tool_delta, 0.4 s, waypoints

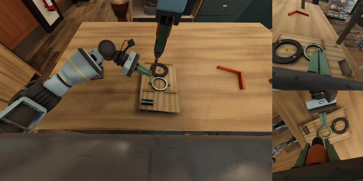R 72 167 263, -3 100 0, 27 0 96, 37. L 61 348 304, 88 40 -26, -27 -4 -96, 2. Base. Camera 453, 0 86 51, 100 0 0

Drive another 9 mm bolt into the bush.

R545497488500500500464 L495534465488528507498 B500500500
